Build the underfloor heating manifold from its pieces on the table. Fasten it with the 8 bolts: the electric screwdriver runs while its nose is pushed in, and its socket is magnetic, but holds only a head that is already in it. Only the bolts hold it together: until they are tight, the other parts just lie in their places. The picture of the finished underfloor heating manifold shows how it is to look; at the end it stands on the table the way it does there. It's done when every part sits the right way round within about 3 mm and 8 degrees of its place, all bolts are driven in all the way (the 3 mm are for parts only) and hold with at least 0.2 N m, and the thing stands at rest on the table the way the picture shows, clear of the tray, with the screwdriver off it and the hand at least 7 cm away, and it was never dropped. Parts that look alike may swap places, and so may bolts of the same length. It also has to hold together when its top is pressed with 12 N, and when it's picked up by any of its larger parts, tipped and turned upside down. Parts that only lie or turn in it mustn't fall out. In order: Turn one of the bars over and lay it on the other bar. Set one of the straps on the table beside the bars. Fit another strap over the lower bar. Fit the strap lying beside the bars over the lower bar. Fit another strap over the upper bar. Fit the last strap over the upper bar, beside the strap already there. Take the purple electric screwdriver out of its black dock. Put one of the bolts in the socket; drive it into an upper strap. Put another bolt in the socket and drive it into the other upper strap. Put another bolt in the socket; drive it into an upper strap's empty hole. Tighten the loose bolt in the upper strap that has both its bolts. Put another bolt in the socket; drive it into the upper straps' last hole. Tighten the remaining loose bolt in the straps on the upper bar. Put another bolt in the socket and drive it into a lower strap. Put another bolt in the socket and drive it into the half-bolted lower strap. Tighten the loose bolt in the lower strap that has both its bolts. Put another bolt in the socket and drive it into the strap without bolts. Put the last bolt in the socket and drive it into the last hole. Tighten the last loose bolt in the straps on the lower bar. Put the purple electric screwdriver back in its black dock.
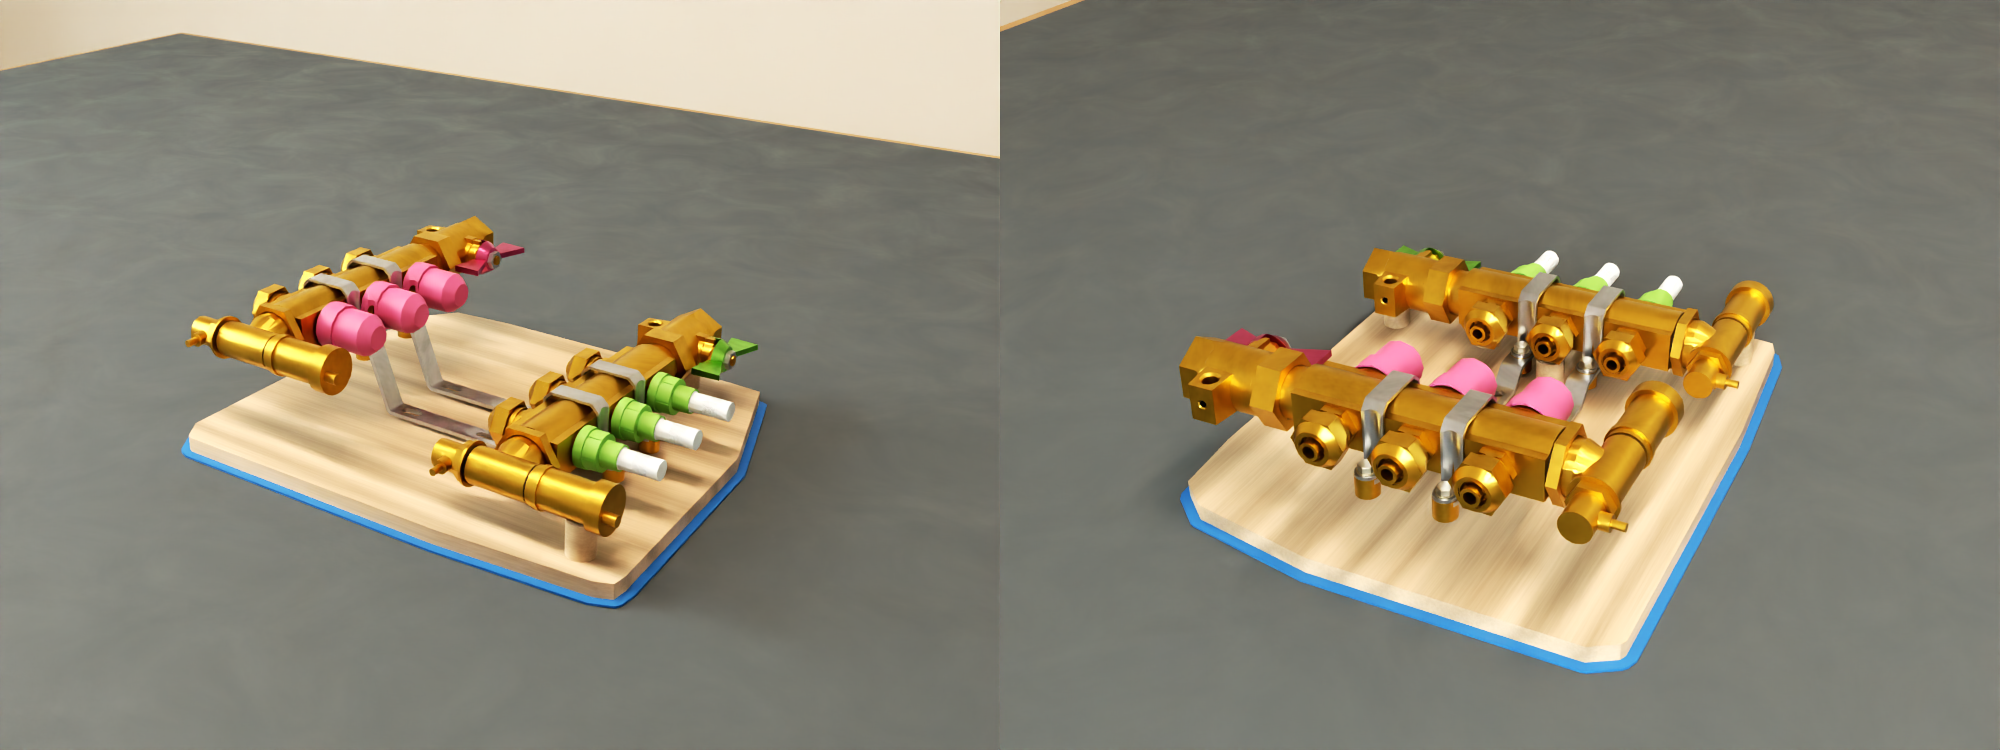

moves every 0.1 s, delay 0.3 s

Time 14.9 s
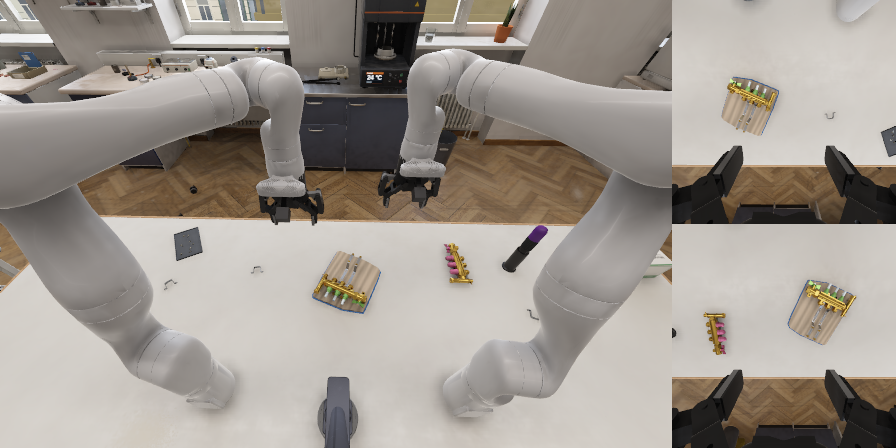C547 R548617377501600504400501503085e589532313 L475617363501600499400501504085e422529305

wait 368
R503501500500503500500
R506502500500508500500
R512506501500516500500
R517510502500522500500
R523516504500529500500
R525521504500533500500
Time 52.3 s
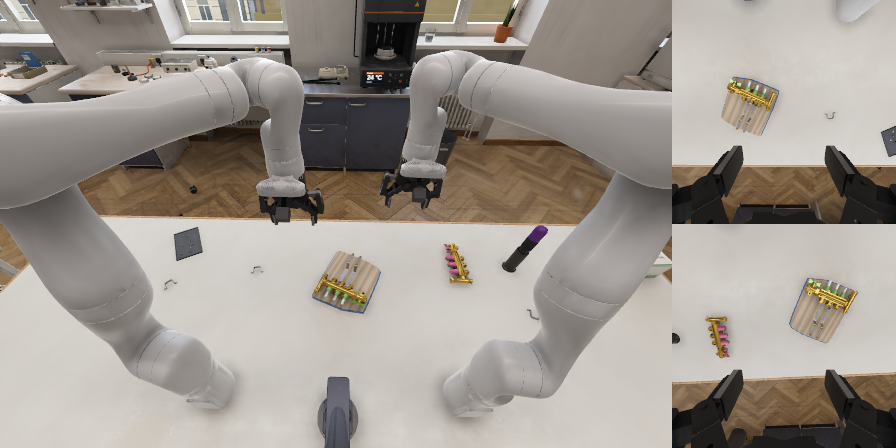C547 R549618377502600504401501512085e589532313 L475617363501600499400501504085e422529305

R527524503500535499500
R527526502501535499500
R527527503501535500500e496499496
R526528504501535500500e491499498
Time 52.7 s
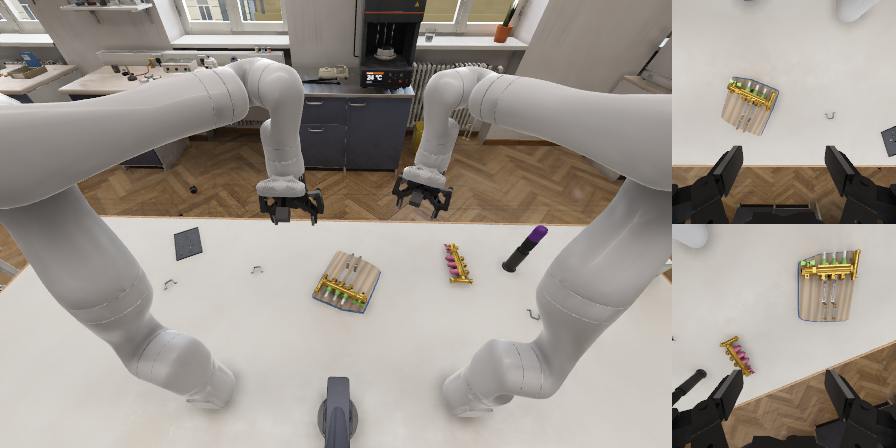C547 R558625378504600503415502553085e590531310 L475617363501600499400501504085e422529305

R526528504501535500500
R527528504501535500500
R529529504501535499500
R528529504501534499500
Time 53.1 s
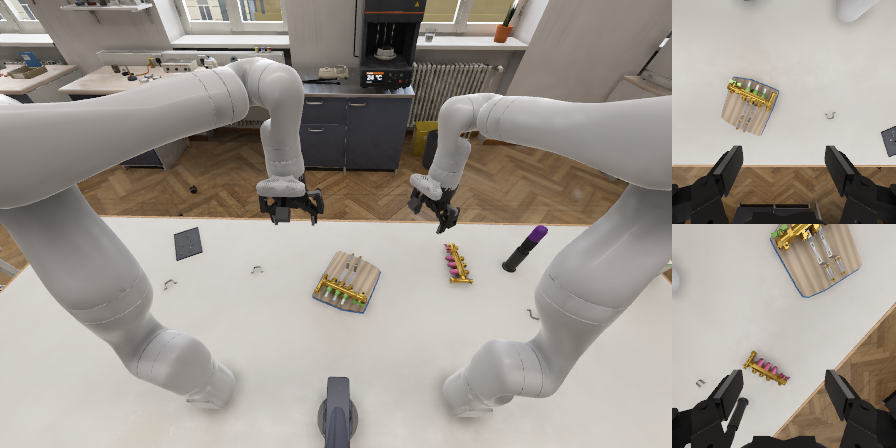C547 R568637379506600501454502589085e588531310 L475617363501600499400501504085e422529305

R527529504501534499500
R526528504501535500500
R525530503501535500500
R527530504501534499500
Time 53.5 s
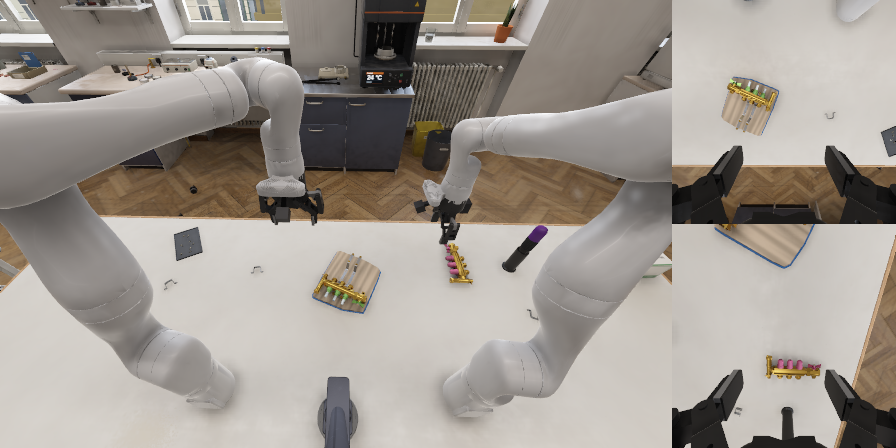C547 R579650381506600498505501600085e589532314 L475617363501600499400501504085e422529305

R527531504501534499500
R528530505502535499500
R527531504502535499500
R526533504502535499500
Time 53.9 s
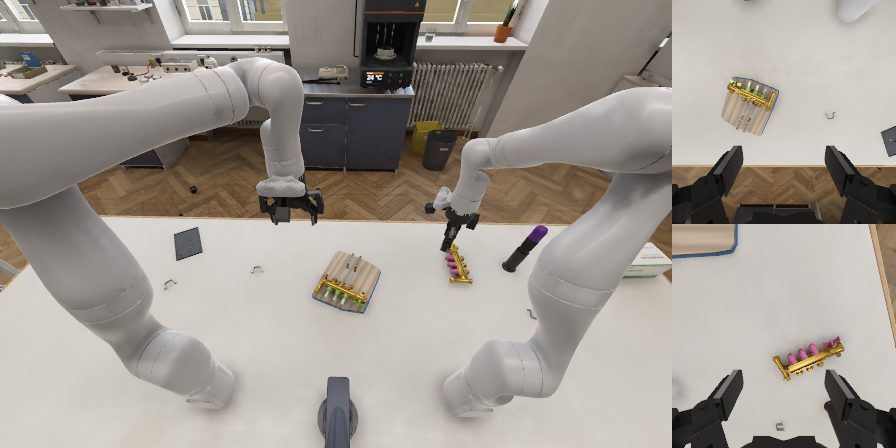C547 R590663384505600496555501584085e590535322 L475617363501600499400501504085e422529305

R526535504502535499500e499515529
R527536504501534499500
R525534503501530499500
R520530502502525499500
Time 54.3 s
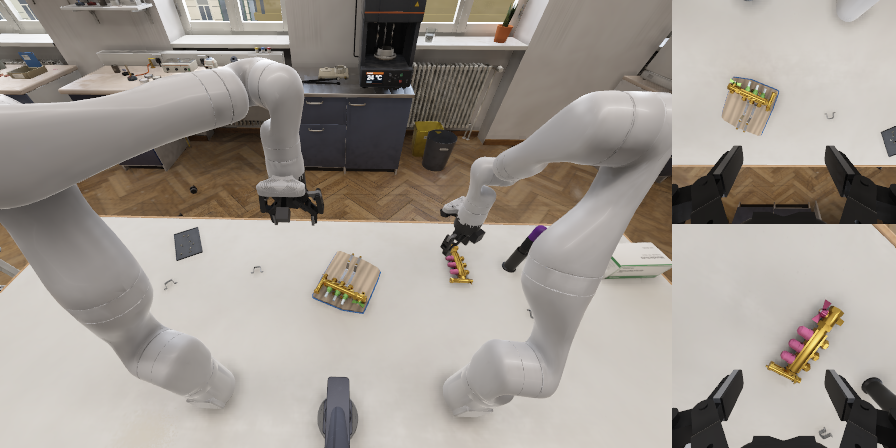C547 R602677387504600495590499544085e591539332 L475617363501600499400501504085e422529305

R513522501502518500500
R508513501501511500500
R505506501
hold
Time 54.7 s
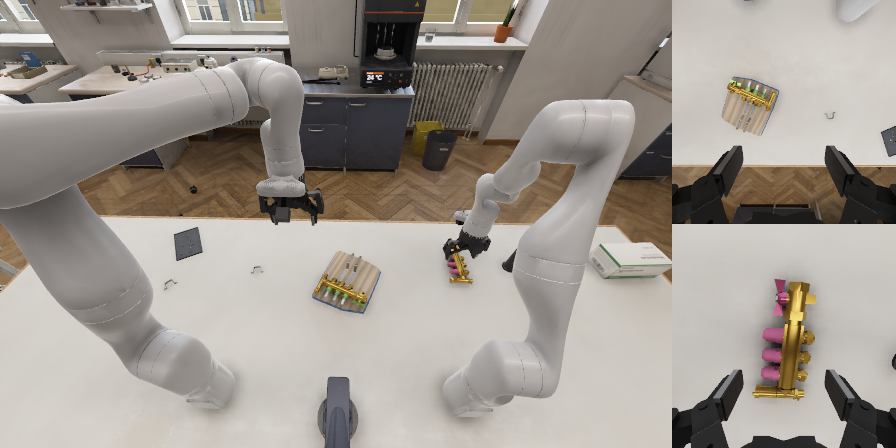C547 R612691389502600495600498503085e592547344 L475617363501600499400501504085e422529305

hold
hold
hold
hold
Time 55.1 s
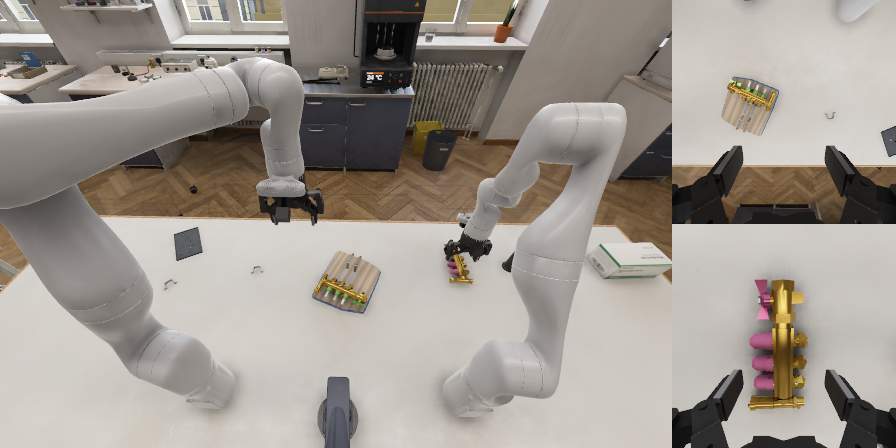C547 R614694389502600495600498497085e594549347 L475617363501600499400501504085e422529305

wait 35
R499502500
R499504500500500501500
R498507499
R500509499500500502500
R498511499
R500512499501501501500
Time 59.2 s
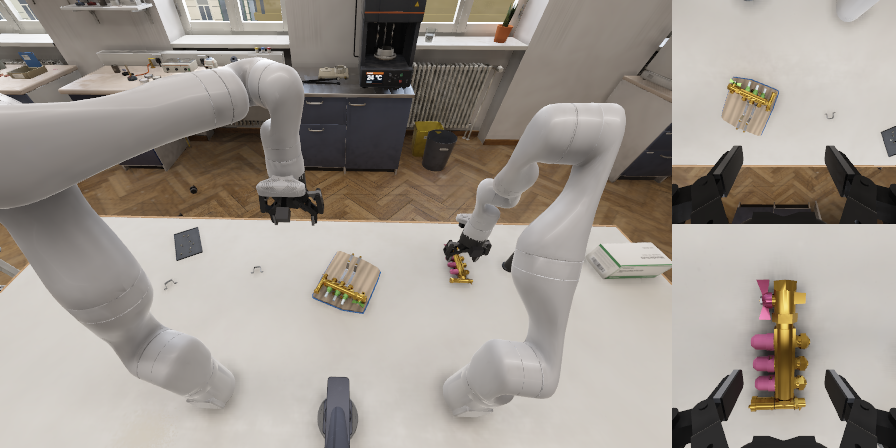C547 R613694389502600495600498497085e594549348 L475617363501600499400501504085e422529305

R498511499
R501509499500500501500
R500505501
R501504500500500500500
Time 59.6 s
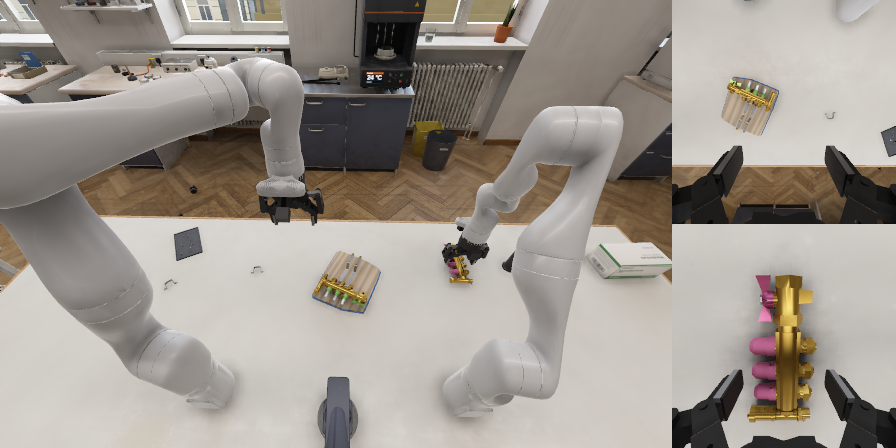C547 R612699389500600496600500497085e597552350 L475617363501600499400501504085e422529305

hold
hold
hold
R500500500500500500460
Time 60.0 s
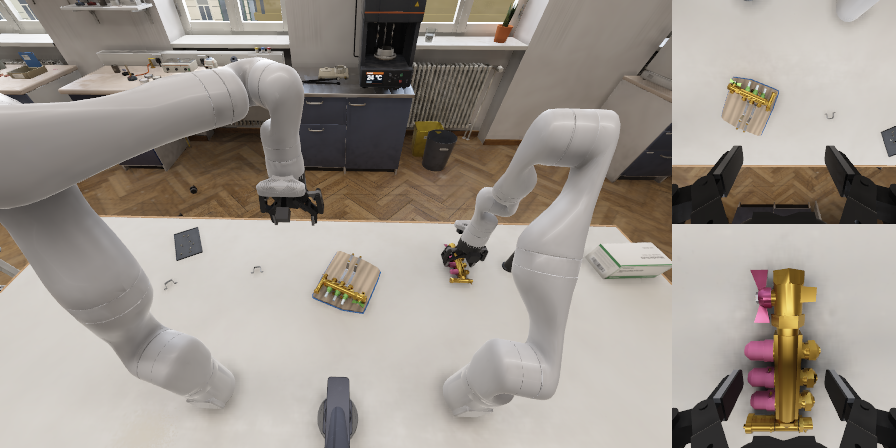C547 R613702389499600496600501497085e598553352 L475617363501600499400501504085e422529305

R500500500500500500460
R500500500500500500460
R500500500500500500460
R501500500500500500490
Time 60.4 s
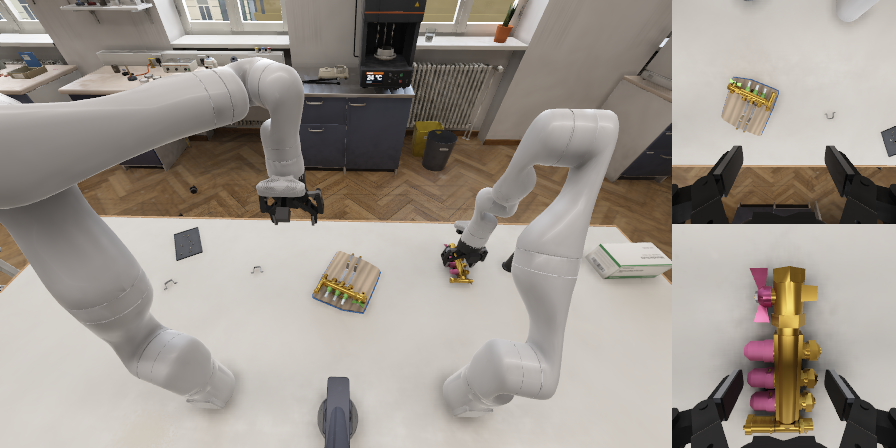C547 R613702389499600496600501497079e598554352 L475617363501600499400501504085e422529305

R501500500500500500490
R501500500500500499490
hold
hold
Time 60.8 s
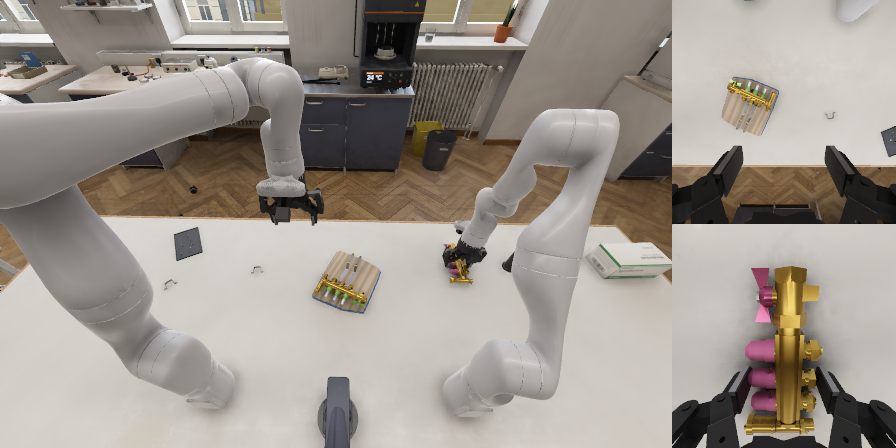C547 R612702389499600496600501497069e598554352 L475617363501600499400501504085e422529305

hold
hold
hold
hold
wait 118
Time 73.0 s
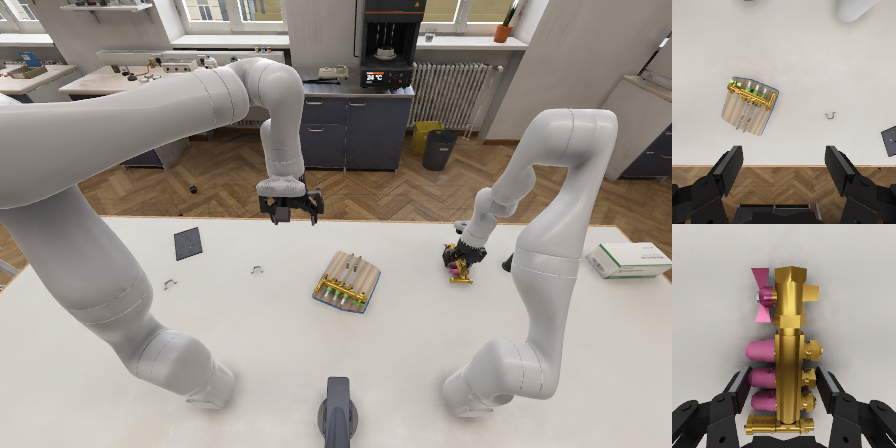C547 R612702389499600496600500497069e598553352 L475617363501600499400501504085e422529305

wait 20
R501499500 L501500500499499499460
R501496500 L504500499498496498460
R500491499500499500500 L508501498497490496460
R497482499501497500500 L513504495494485493465
R494474497501493500500 L517508494491479491500
R491472492500487500500 L522511492488474489500
R488474488500482500500 L524514491486472488500
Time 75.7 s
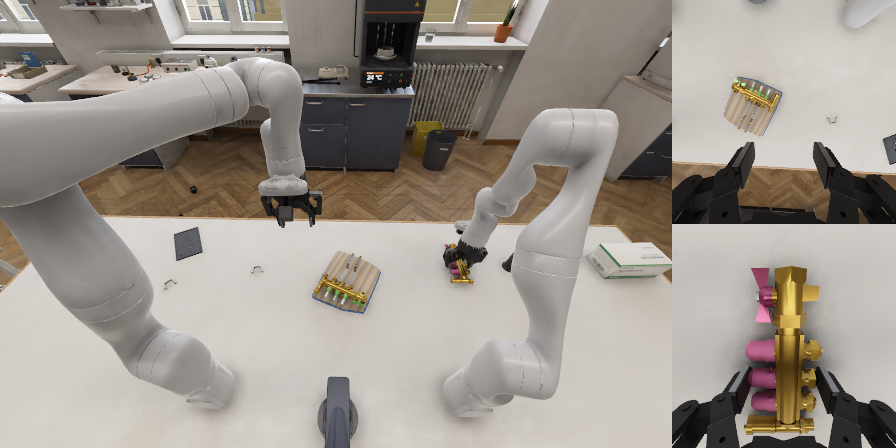C547 R613701388499600495600500498069e598553351 L477617363504600497400504497054e422529306

R485478484500477500500 L524517492484472489500
R484480482500474500500 L525518492482472489500
R483482480499473500500 L526518492481472490500
R483483480499473500500 L526519492479472491500
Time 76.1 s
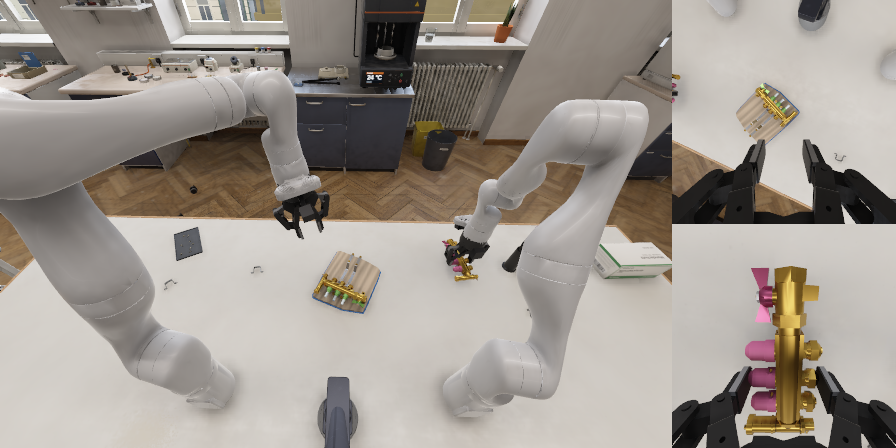C547 R609691385500600496599500516069e596546342 L486622359521596485409514461042e422530309

R483484481500473500500 L526520490477474492500
R483484482500473500500 L525520490476475493500
R483485482499474500500 L526520491475476494500
R483486482499474500500 L526521491473477495500
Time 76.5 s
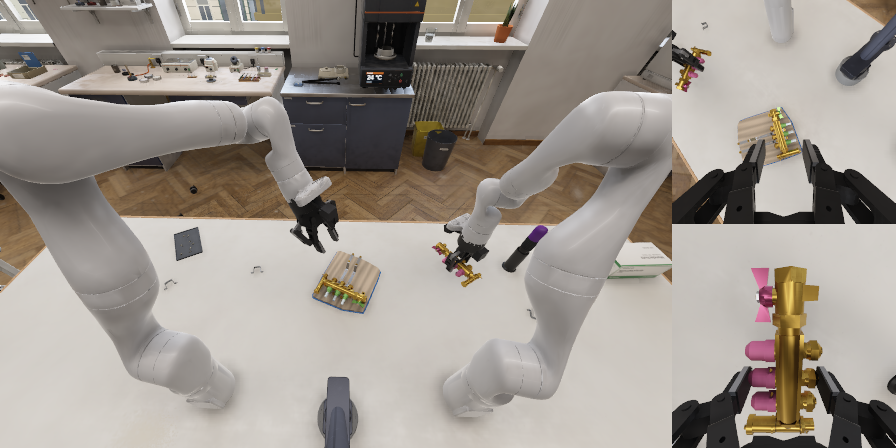C547 R601684376502600496585500553069e595539331 L497630356543586472435508425042e423531317

R484486481499474501500 L526522491472479496500
R483485481500474501500 L526521490471480496500
R483486481500474500500 L527520490470482497500
R482487480499473500500 L527521489468483498500
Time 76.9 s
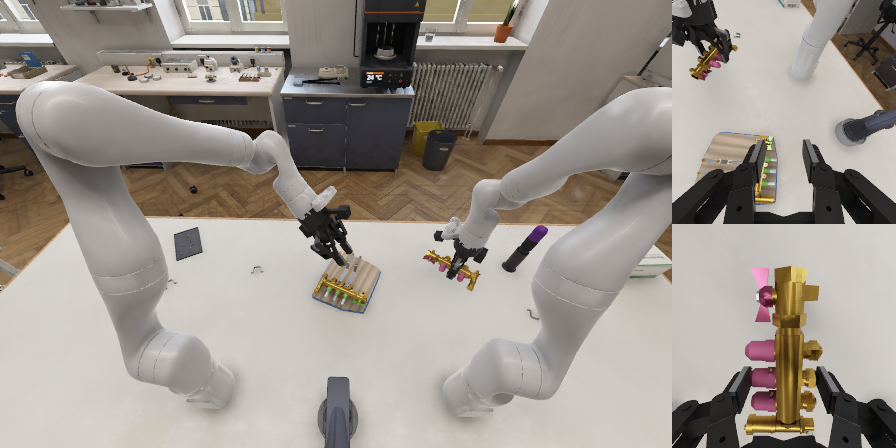C547 R594678367504600497557500582069e593535321 L508638351561569461465479409042e424536330

R483487481499473501500 L528522488468485498500e512537551
R483487482500474501500 L529522487467487498500
R483488482500474500500 L531521487467489499500
R482489481499474500500 L532520486467492499500
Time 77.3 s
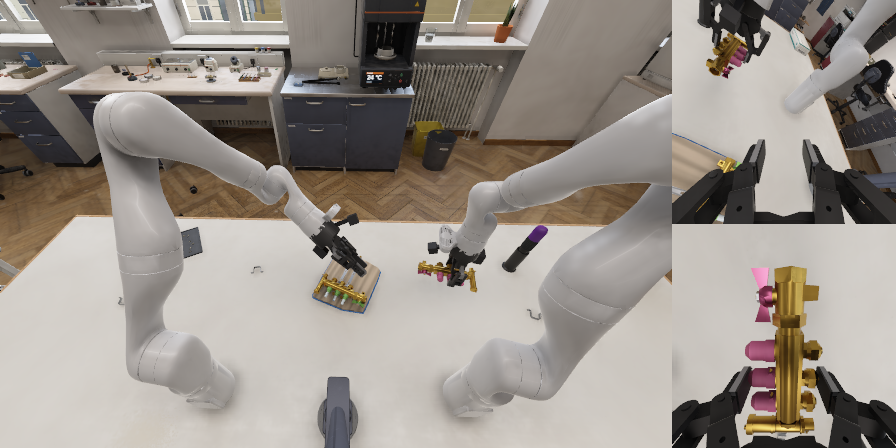C547 R587672358505600498520501598069e592531310 L519647347574548453488441421042e427547350

R482490481499474500500 L533520486467494499500
R483491481499473501500 L532520487470495500500
R483490482500473501500 L529516486475496500500
R483490482500473500500 L524511489481497500500
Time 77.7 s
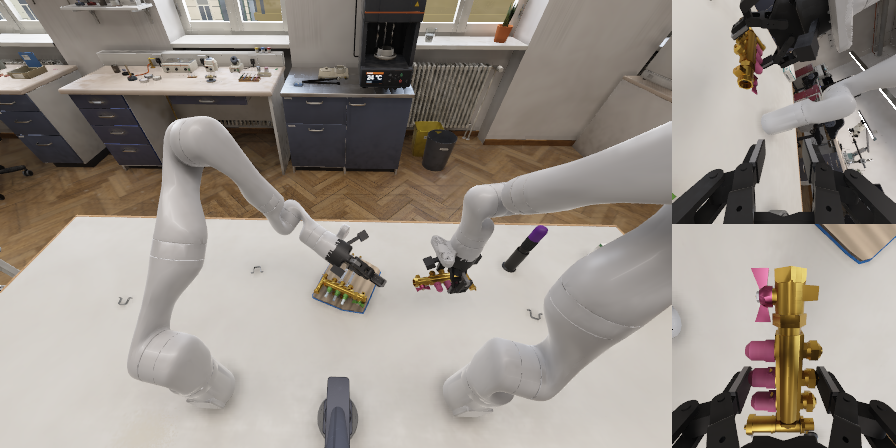C547 R580668349505600500480501598069e589529299 L532656341582523448498410457042e434567371

R484492481500473500500 L517507492488499500500
R484494482499475500500 L510503495494499500500
R485497483499478500500 L504501497
R488499488499482501500 L501501499499500500500
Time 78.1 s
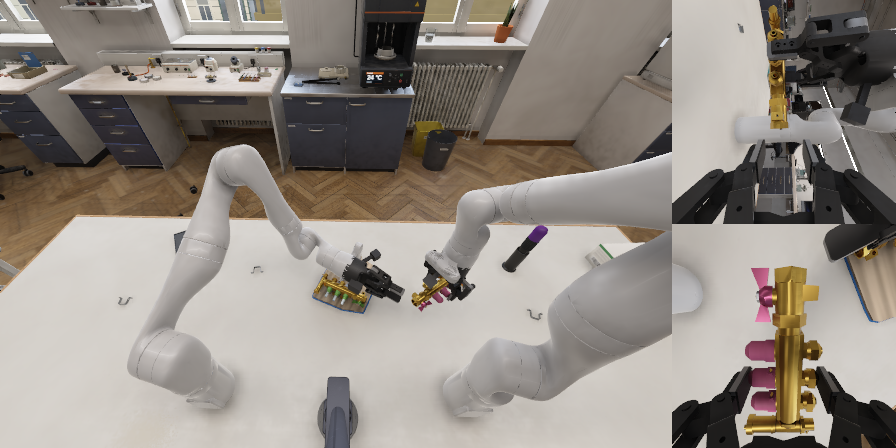C547 R574664341505600502442501582069e587528289 L545663336585504448500400493042e443589383

R492501492499488501500
R496500496500494500500 L500500500
R499500498500497500500
hold
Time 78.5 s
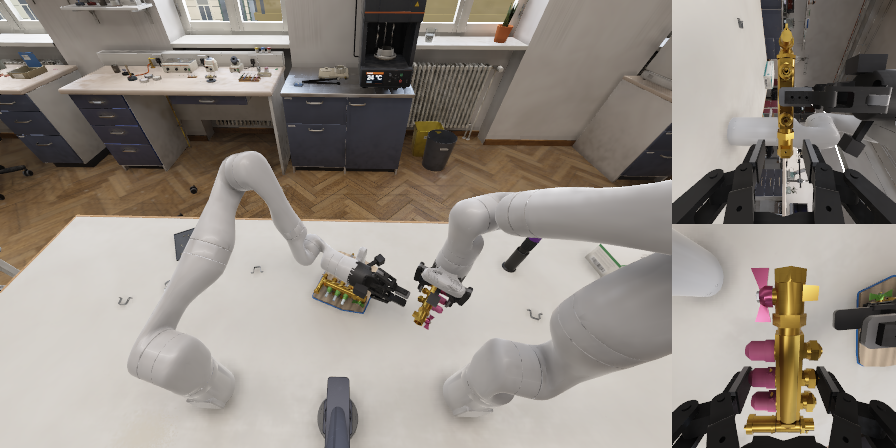C547 R569663334504600503418502558069e585528283 L547664335585501448500400499042e445593384

R500498500
hold
hold
hold
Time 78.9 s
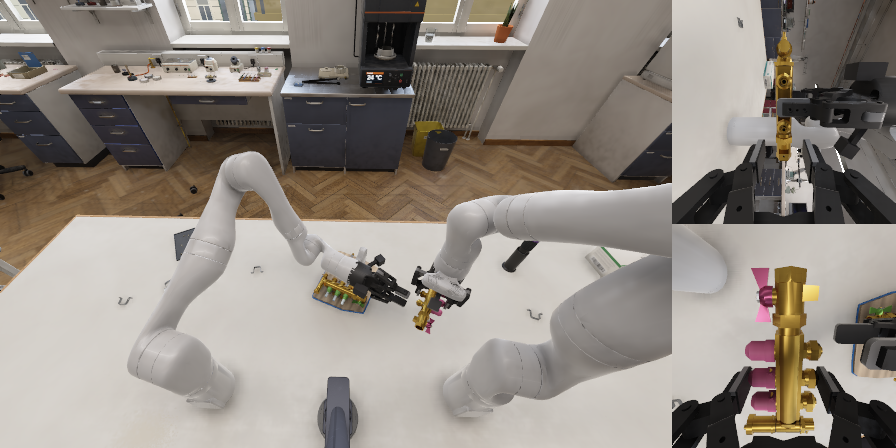C547 R568664333504600503415502552069e585528283 L547664335585501448500400499042e445593384

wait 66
L502500499
L506500497
L510500494
L513500492
L516500490
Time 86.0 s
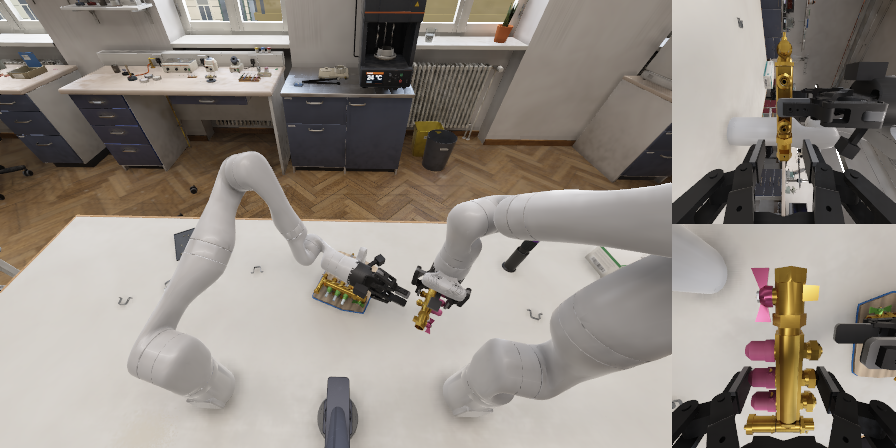C547 R568664333504600503415502552069e585528283 L547664335585501448500400499042e445593384

L517500489
L515499491
L512499492
L510500494500499500500
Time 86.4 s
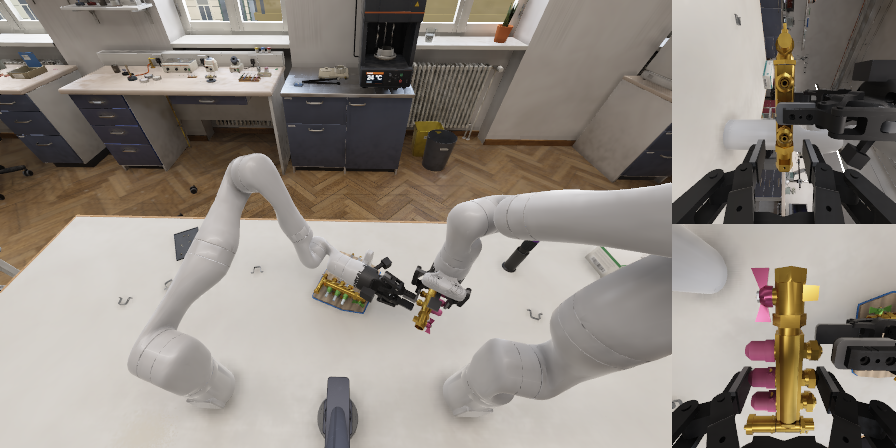C547 R568664333504600503415502552069e585528283 L553664331585500448500400499042e450594383

L508500494
L506499496
L503500498
hold
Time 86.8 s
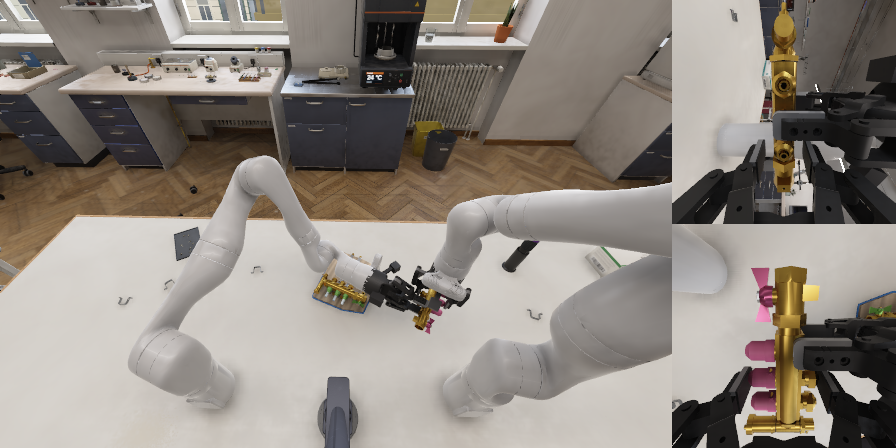C547 R568664333504600503415502552069e585528283 L558664328585500448500400499042e454595382

hold
L500500500500500500460
L500500500500500500460
L500500500500500500460
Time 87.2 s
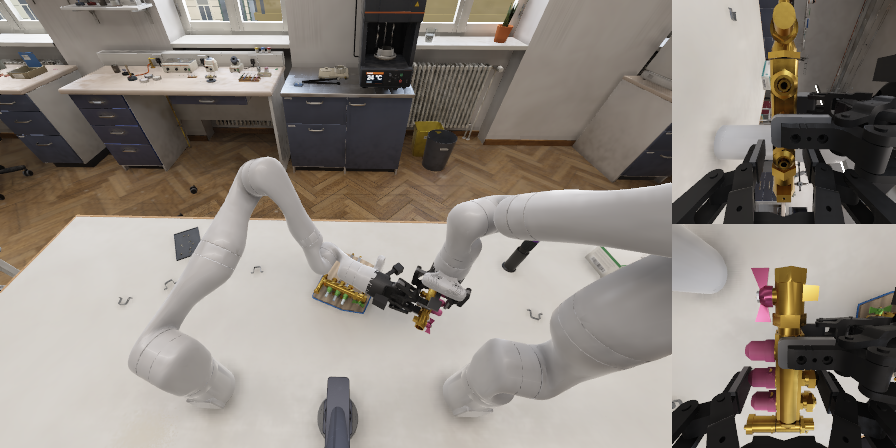C547 R568664333504600503415502552069e585528283 L560664327586500448500400499042e455595382

L500500500500500500461
R500499500
hold
R500499500
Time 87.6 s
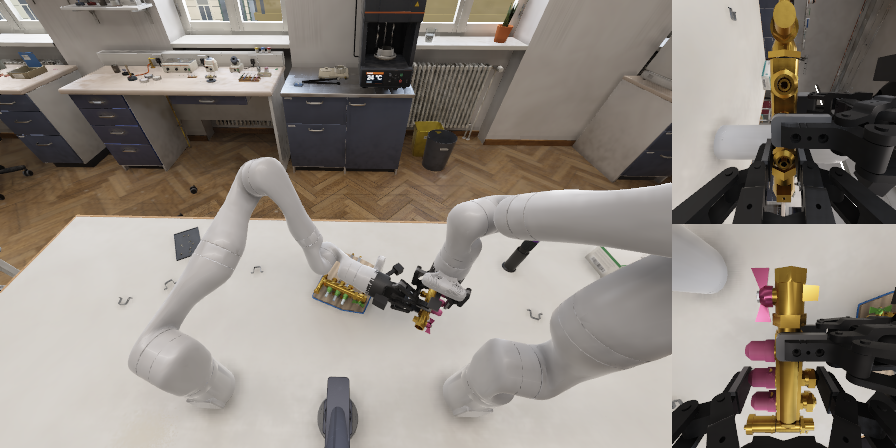C547 R568664333504600503415502552069e585528283 L560664327586500448500400499023e455595382

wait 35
R500500500500500500516
hold
L500499500
hold
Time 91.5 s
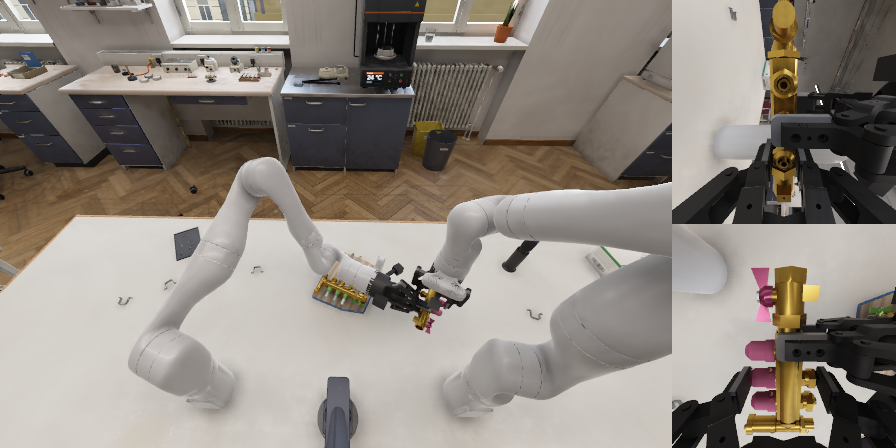C547 R568664333504600503415501552069e585528283 L560664327586500448500400500023e455595382

hold
hold
R500498500
R500494500
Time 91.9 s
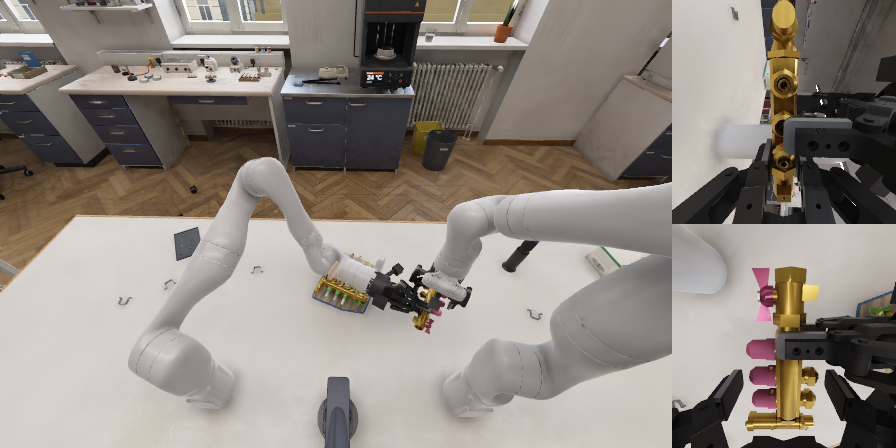C547 R568664333504600503415501552085e585528283 L560664327586501448501400500023e455595382

R500488500
R500481499
R500473499 L500499500499500500500
R501467498 L500499500495500502500
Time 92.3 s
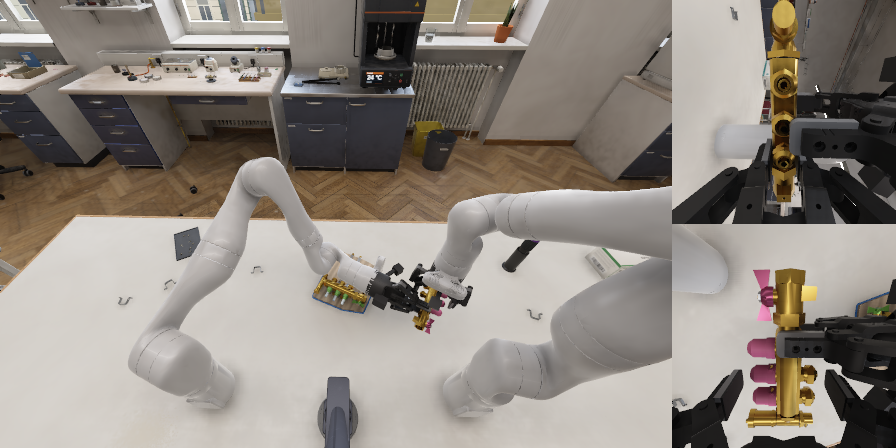C547 R568662333504600503415501552085e585528282 L560664327586501448501400500023e455595382

R502467497 L500499500490500506500
R503473497 L501499501484500509500
R503479496 L501498501480500512500
R502485495 L500499500479500512500
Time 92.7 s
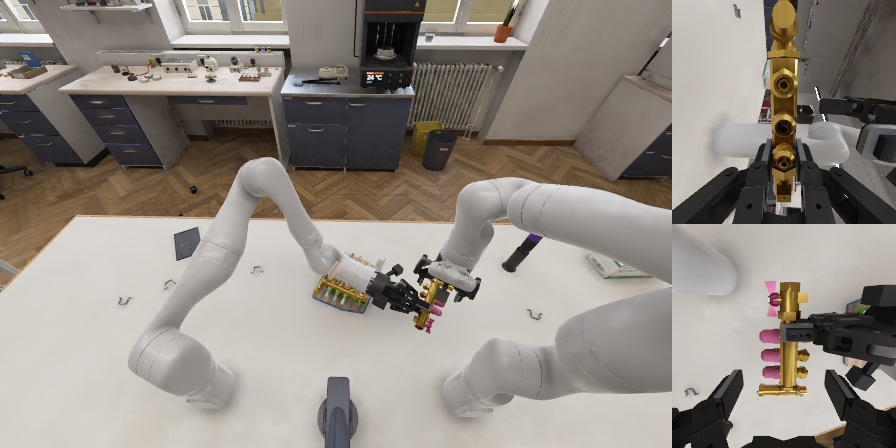C547 R568650332504600504415501552085e582529270 L560664327586501448504400506023e455595382

R500491495 L500498499479500512500
R499494495 L500499500479500512500
R498496495 L500499500479500512500
R497498494 L500499500479500513500
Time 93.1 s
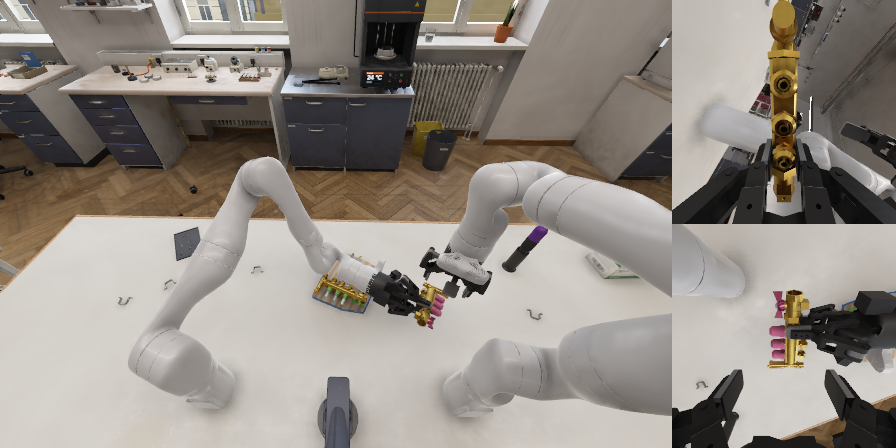C547 R569642330503600503415501553085e580531261 L560664327585501448522409534023e455595381

R497499494 L500499500479500513500
R497500493 L500498500479500512500
R496500494 L500498500478500512500
R496500494 L500498500478499512500
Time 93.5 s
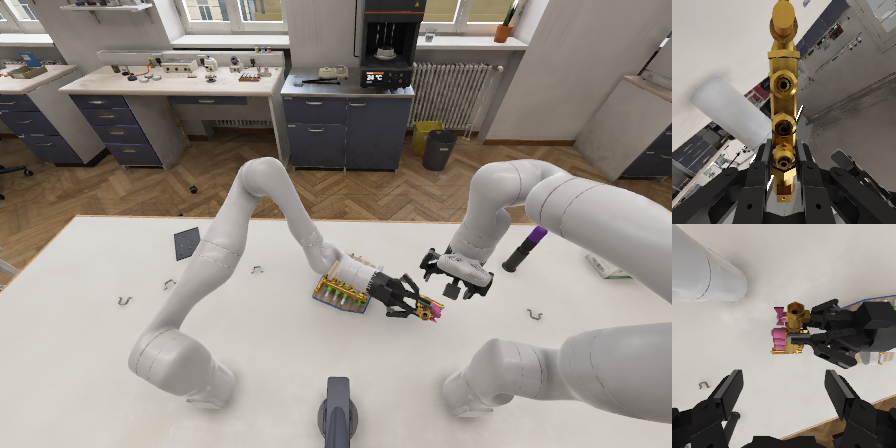C547 R568640328504600503415502552085e580531258 L560664327585502447539431561023e455595381

R496500494 L500499500478499513500
R496500493 L500499500478500513500
R497500493 L500499501478500513500e503498498
R497500493 L500499500479500513500
